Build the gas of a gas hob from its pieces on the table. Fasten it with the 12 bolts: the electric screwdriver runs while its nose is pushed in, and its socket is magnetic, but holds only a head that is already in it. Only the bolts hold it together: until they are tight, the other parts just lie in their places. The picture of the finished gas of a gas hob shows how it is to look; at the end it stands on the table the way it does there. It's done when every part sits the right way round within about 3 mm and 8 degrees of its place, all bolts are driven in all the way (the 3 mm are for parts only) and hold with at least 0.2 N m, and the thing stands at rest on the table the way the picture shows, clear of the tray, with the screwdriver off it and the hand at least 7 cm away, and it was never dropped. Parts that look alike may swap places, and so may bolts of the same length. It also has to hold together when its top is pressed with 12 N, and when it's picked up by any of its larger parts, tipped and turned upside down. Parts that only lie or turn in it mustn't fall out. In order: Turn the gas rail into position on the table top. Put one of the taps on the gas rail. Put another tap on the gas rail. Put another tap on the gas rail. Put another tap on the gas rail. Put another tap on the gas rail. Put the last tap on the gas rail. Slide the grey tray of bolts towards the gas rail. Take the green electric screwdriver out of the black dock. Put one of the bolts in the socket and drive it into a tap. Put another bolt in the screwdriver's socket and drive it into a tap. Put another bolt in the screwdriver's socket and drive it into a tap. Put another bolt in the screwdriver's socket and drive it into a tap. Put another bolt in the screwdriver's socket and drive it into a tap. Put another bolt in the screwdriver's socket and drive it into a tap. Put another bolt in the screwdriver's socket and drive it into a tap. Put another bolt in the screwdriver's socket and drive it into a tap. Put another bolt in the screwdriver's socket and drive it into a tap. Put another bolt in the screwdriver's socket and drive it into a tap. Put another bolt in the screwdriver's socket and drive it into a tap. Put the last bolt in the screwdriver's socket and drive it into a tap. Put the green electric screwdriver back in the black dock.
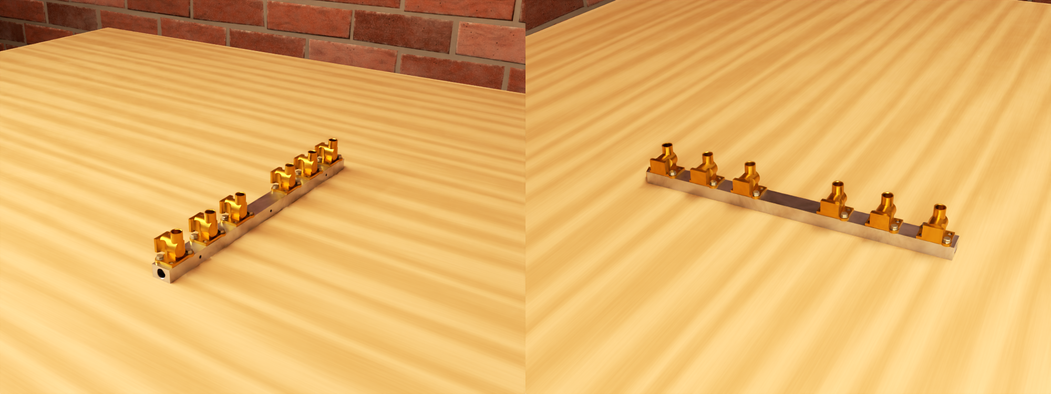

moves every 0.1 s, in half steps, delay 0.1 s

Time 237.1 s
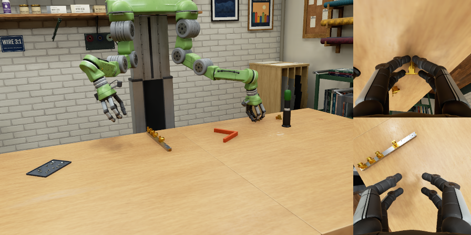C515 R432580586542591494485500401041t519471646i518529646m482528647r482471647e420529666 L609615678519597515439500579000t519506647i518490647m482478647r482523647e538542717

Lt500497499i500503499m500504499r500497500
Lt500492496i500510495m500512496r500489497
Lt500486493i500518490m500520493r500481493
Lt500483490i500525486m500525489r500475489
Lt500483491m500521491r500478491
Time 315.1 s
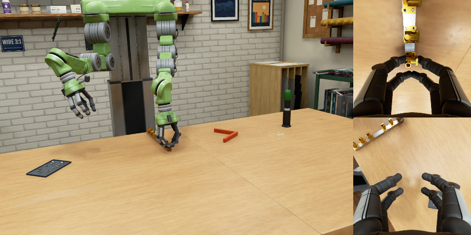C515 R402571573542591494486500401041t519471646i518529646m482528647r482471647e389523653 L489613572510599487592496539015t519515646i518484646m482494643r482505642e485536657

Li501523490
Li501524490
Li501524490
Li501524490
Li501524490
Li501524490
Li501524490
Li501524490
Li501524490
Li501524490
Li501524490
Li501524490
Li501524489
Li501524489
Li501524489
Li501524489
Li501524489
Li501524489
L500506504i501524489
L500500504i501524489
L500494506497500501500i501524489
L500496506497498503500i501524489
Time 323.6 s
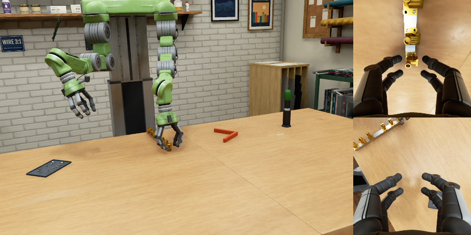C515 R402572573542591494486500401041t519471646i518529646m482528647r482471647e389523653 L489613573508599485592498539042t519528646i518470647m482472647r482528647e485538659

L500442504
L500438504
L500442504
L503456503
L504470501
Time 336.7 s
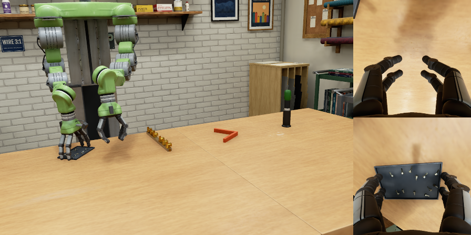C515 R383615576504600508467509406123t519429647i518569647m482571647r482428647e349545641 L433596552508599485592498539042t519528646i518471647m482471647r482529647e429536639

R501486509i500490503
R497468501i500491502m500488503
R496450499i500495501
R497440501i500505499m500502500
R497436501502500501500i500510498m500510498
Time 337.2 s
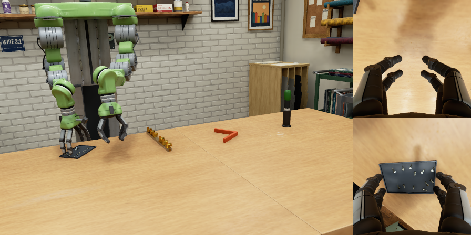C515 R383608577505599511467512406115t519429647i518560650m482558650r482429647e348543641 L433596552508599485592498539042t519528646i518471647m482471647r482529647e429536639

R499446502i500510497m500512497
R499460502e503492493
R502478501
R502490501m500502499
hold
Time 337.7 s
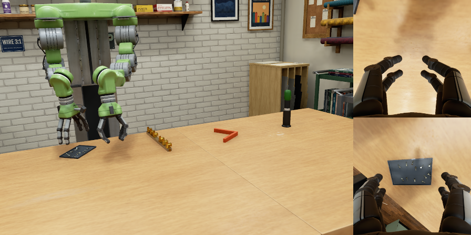C515 R383597577505599511467512406125t519429647i518571647m482570647r482429647e349539641 L433596552508599485592498539042t519528646i518471647m482471647r482529647e429536639

hold
hold
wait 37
R499494502 L499494502
R499482502 L499482502e501482498
R499468502e501468498 L501466503e501466498
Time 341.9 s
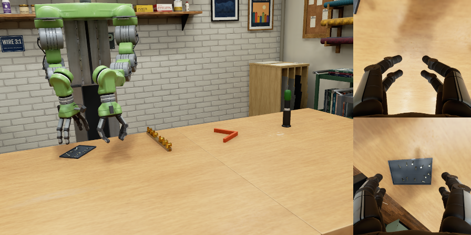C515 R383597577505599512467513406126t519429647i518571647m482571647r482429647e349538641 L433595552508599485592498539042t519528646i518471647m482471647r482529647e429536639

R501458503e501458498 L501458503e501456498
R500462504 L500464504
R501476503e501476498 L499476504e501474498
R499492502
hold
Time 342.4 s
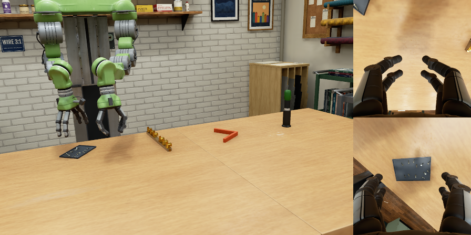C515 R383589577504599512467513406126t519429647i518571647m482571647r482429647e349530641 L433587552508598485592498539042t519528646i518471647m482471647r482529647e429528639

L501502503
hold
hold
hold
B500502500
B500509500
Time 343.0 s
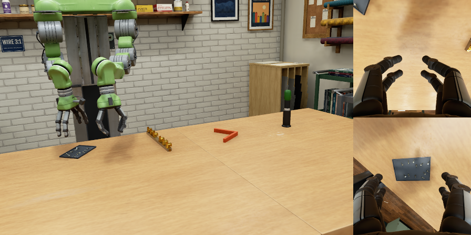C515 R383589577505599512467513406126t519429647i518571647m482571647r482429647e349530641 L433587552508599485592498539042t519528646i518471647m482471647r482529647e429528639

B500520500
B500531500
B500541500
B500550501
B500557501
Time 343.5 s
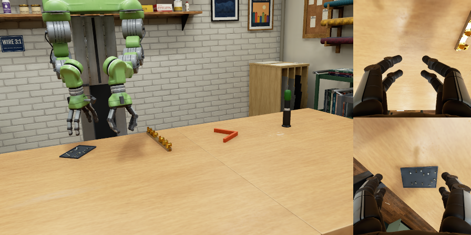C515 R396589582505599512467513406126t519429647i518571647m482571647r482429647e360530645 L446587557509599485592498539042t519528646i518471647m482471647r482529647e440528644

B500562501
B500565500
B499567500
B499566500
B500564501
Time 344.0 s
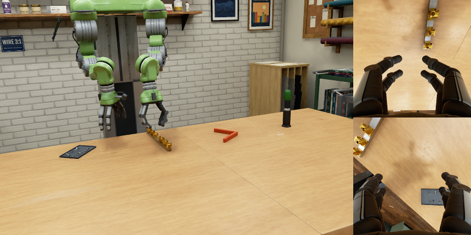C515 R428589595505599512467513406126t519429647i518571647m482571647r482429647e390530657 L478587570508599485592498539042t519528646i518471647m482471647r482529647e470528656

B500561501
B500556501
B500549500
B500540500
B500530500
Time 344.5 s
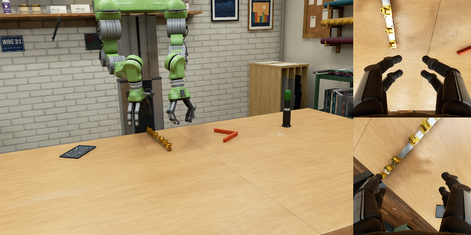C515 R456589606504599512467512406126t519429647i518571647m482571647r482429647e419530668 L506587581508599485592498539042t519528646i518471647m482471647r482529647e499528667

B500519501
B500508500
hold
hold
hold
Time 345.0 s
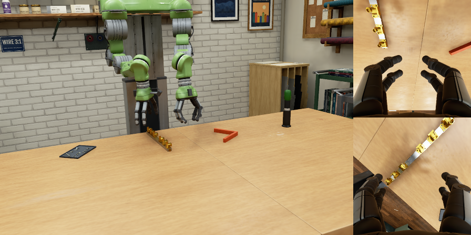C515 R461589608504599512467512406126t519429647i518571647m482571647r482429647e427530672 L511587583508599485592498539042t519528646i518471647m482471647r482529647e507527670

hold
hold
hold
hold
hold
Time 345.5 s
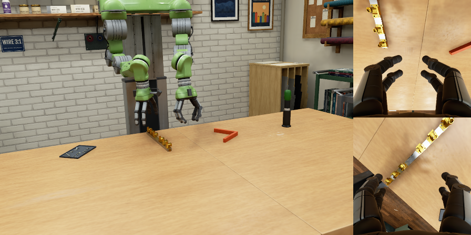C515 R462589608504599512467512406126t519429647i518571647m482571647r482429647e427530672 L512587583508599485592498539042t519528646i518471647m482471647r482529647e507528670

hold
hold
hold
hold
L505498504497498501500t499501500r500501500
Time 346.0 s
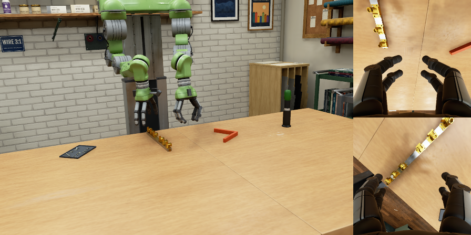C515 R461589608504599512467513406126t519429647i518571647m482571647r482429647e427530672 L511587583508599485592498539042t519528646i518471647m482471647r482529647e507528670

L515496510495490502500
L532498517490482503500t500502500i500499500m500498500r500502500
L554500528481470503500
L573502538476458507500t500503500i500497500m500497500r500503500
L588502544470450510500t500502500r500502500
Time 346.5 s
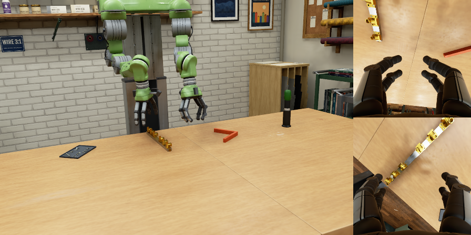C515 R461589608505599512467513406126t519429647i518571647m482571647r482429647e427530672 L520587587509597477584505554044t519530646i518470647m482470647r482530647e509532677

L596502547468446509500t500502500i500497500m500498500r500502500
L599502548468444511500
L596500547467444513500t500502500m500498500r500502500
L592498545465446516500i500499500
L588496544465450518500
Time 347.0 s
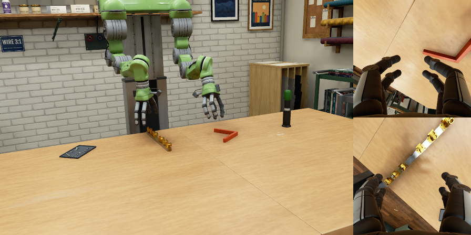C515 R461589608504599512467513406126t519429647i518571647m482571647r482429647e427530671 L545587598516588456547533582050t519533646i518467647m482467647r482533647e515543698

L583496546465452518500
L578498546467456519500
L576500541467460519500
L579502540466460521500
L584504544464458526500
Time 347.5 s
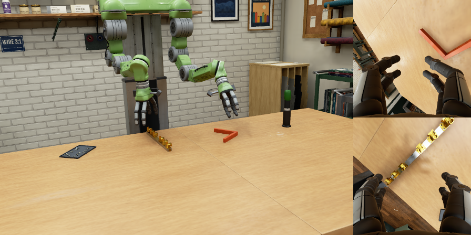C515 R461589609504599512467513406126t519429647i518571647m482571647r482429647e427530671 L567587608522575438504563578051t519534646i518467647m482466647r482533647e517550714

L588502550460458529500
L586504560459460533500
L580502569456462534500
L573504576458464535500
L568502579457468537500
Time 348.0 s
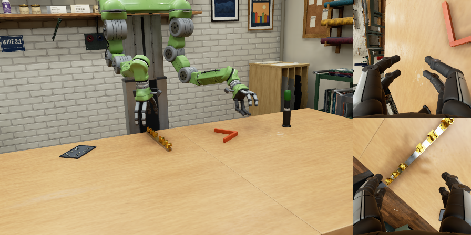C515 R462589608504599512467513406126t519429647i518571647m482571647r482429647e427530671 L589587623527557422459580544051t519534646i518467647m482466647r482533647e515553724

L566502578457470539500
L566500578456472541500
L566498578456476541500
L565502580456478541500
L566504582457480543500
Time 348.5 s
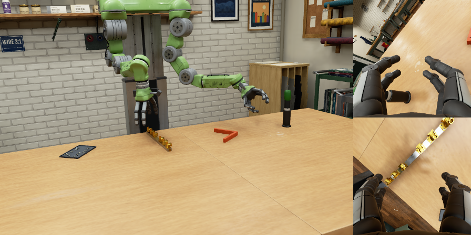C515 R462589608504599512467513406126t519429647i518571647m482571647r482429647e427530671 L607587643531535412425566500051t519534646i518467647m482466647r482533647e515556728

L566504582456484545500
L567504580454486546500
L566504578454488544500
L560502571458490541500
L554498560464492537500
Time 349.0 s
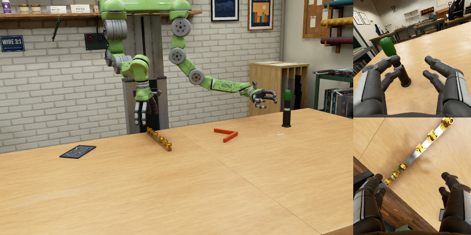C515 R462589609504599512467512406126t519429647i518571647m482571647r482429647e427530671 L626588666534508406407520469051t519534646i518467647m482466647r482533647e532557730

L546502536471492529500
L537508510481494520500
L523512490
L511508483
L503504488500500500500
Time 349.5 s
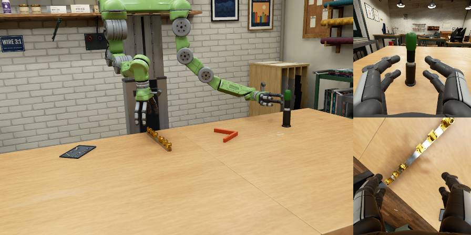C515 R462589609504599512467512406126t519429647i518571647m482571647r482429647e427530671 L635590668536500407407500464051t519534646i518467647m482466647r482533647e543555730

hold
hold
hold
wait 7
L500496494
L511498478
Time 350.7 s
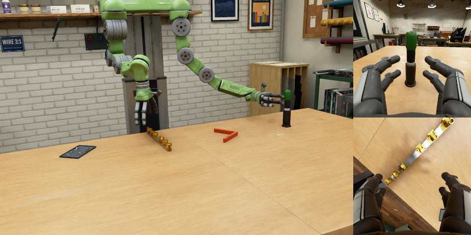C515 R462589609504599512467512406126t519429647i518571647m482571647r482429647e427530671 L635590668536500407407500464051t519534646i518467647m482466647r482533647e543555730

L519498464
L520498456
L520498454
L520498456
L517498462
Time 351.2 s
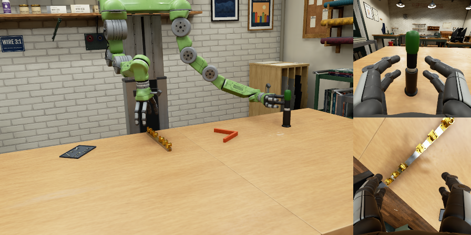C515 R462589608504599512467512406126t519429647i518571647m482571647r482429647e427530671 L640590658536499407407500464051t519534646i518467647m482466647r482533647e550552726

L513498468
L508498480
L502498490
hold
hold
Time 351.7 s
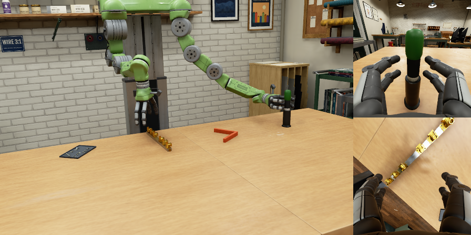C515 R462589608504599512467512406126t519429647i518571647m482571647r482429647e427530671 L643590651536500407407500464051t519534646i518467647m482466647r482533647e556550722

hold
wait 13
Lt500498500i500502500m500502500r500498500
L496498500498498499500t500496500i500505500m500505500r500495500
L494498500t500494500i500507500m500507500r500493500
L494498500498500499500t500489500i500511500m500511500r500488500
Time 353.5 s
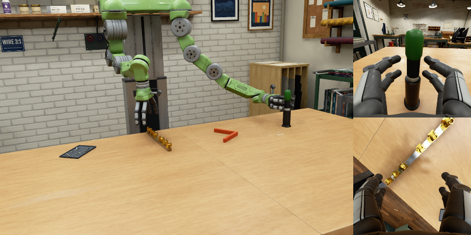C515 R462589609504599512467512406126t519429647i518571647m482571647r482429647e427530671 L643590651537499407407499463046t519531646i518469647m482469647r482531647e555550722

Lt500489500i500511500m500511500r500489500
Lt500497500i500506499m500506499r500494499
Lt500486495i500521492m500521492r500479492
Lt500475488i500536481m500536481r500463480
Lt500466482i500545472m500545472r500453470
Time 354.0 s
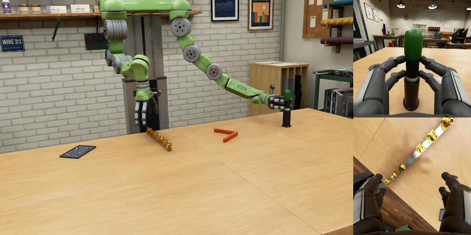C515 R462589608504599512467512406126t519429647i518571647m482571647r482429647e427530671 L643590651537498407407500463023t519520645i518481645m482481645r482520646e555550722

hold
Lt500469483r500455471
Lm500544472
hold
hold
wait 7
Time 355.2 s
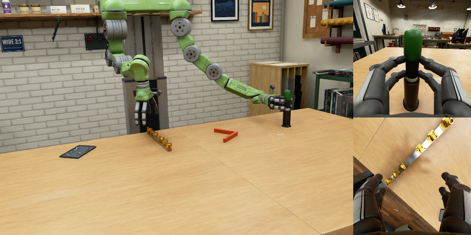C515 R462589608504599512467512406126t519429647i518571647m482571647r482429647e427530671 L643590651537498407407499463022t519519645i518481645m482481645r482519646e555550722

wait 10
Lt500470484
hold
hold
L499488504
L499478504
L499456504
L497438503i500544472r500456472
L495428502
L493426501
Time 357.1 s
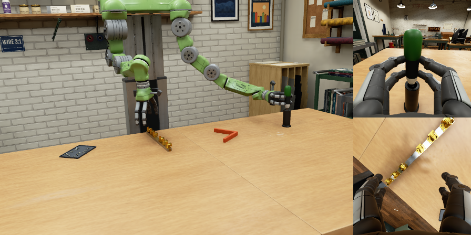C515 R462589609504599512467512406126t519429647i518571647m482571647r482429647e427530671 L643583651537499407407499463022t519519645i518481645m482481645r482519645e550551723

L494428500
L496430500
L497438501
L499446502
L499458502
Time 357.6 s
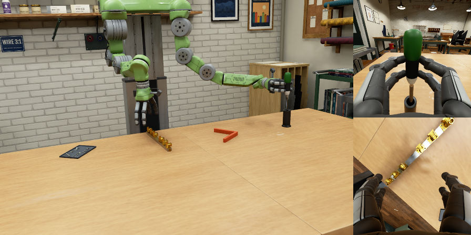C515 R462589608504599512467512406126t519429647i518571647m482571647r482429647e427530671 L642566651537499407407499463022t519519645i518481645m482481645r482519645e544550724

L497470501
L497482501
hold
hold
hold
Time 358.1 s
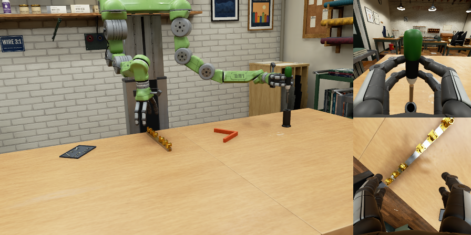C515 R462589608504599512467512406126t519429647i518571647m482571647r482429647e427530671 L643560651537499407407499463022t519519645i518481645m482481645r482519645e544549724

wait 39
Lm500544471
hold
hold
hold
Li500544471
hold
hold
hold
hold
hold
hold
hold
hold
hold
hold
hold
B499498500
B494490500
B486477499
B478464498
B473456498
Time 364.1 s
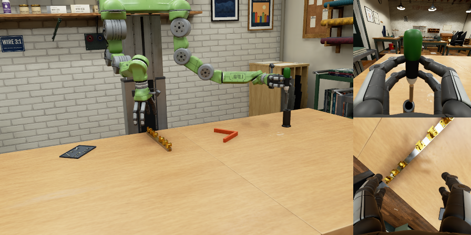C515 R458589609503599512467512406126t519429647i518571647m482571647r482429647e422530672 L639561651537499407407499464022t519519645i518481645m482481645r482519645e539549725

B473455498
B476461498
L507504498500500500500 B483472499
B492487500
hold
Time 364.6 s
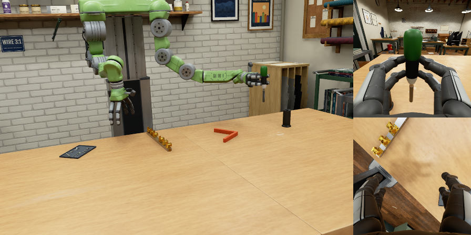C515 R429589614505599512467513407126t519429647i518571647m482571647r482429647e397530676 L610558655536498407407501464022t519519645i518481645m482481645r482519645e514549729

hold
hold
hold
Lr501456473
Lr501456473
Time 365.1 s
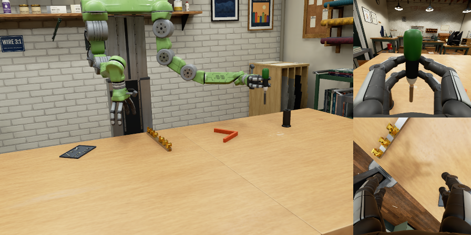C515 R433589613504599512467512407126t519429647i518571647m482571647r482429647e397530677 L614561654536499407407499464022t519519645i518481645m482481645r482519645e515549729

hold
hold
Li501544471m501544471
Li501544471m501544471
Li501544471m501544471
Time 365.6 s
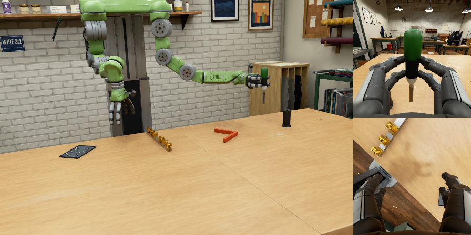C515 R432589613504599512467512407126t519429647i518571647m482571647r482429647e397530677 L613560654536499407407500464022t519519645i518481645m482481645r482519645e515549729

Rt500499500i500501500m500501500 Li501544471m501544471
Rt500498500i500502500m500502500r500499500 Li501544471m501544471
Rt500498500i500503500m500503500r500498500 Li501544471m501544471r501456473
Rt500498500r500498500 Li501544471m501544471r501456473
Li501544471m501544471r501456473
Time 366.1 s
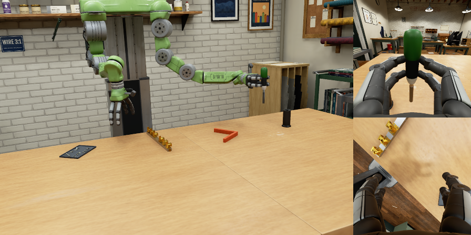C515 R431589613504599512467512407126t519427647i518573646m482573647r482427647e397530677 L612560655536499407407500464022t519519645i518481645m482481645r482519645e515549729

Li501544471m501544471r501456473
Li501544471m501544471r501456473
Li501544471m501544471r501456473
Li501544471m501544471r501456473
Li501544471m501544471r501456473
R496500500t500503500i500497500m500497500r500503500 L496496500i501544471m501544471r501456473
R483500495t500503501i500495501m500495501r500504501 L484496496500502500500i501544471m501544471r501456473
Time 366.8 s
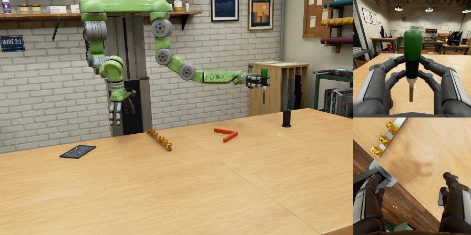C515 R432589613504599512467512407126t519426647i518574646m482574647r482426647e397530677 L613560655536499407407500464022t519519645i518481645m482481645r482519645e515549729

R465500486498500499500t500508503i500488504m500488504r500512504e493516495 L469494490500506500500i501544471m501544471r501456473
R441500475496498500500t500514504i500479505m500479505r500521505 L452496481500510500500i501544471m501544471r501456473e477506498
R422500468495498502500t500514503i500480504m500480504r500520504 L439496474500512500500i501544471m501544471r501456473
R412500461495498502500t500513501i500480502m500480502r500520502e482512486 L430496471498514499500i501544471m501544471r501456473
R408508462495498502500t500507500i500490500m500490500r500510500 L424504470500516500500i501544471m501544471r501456473e466512500
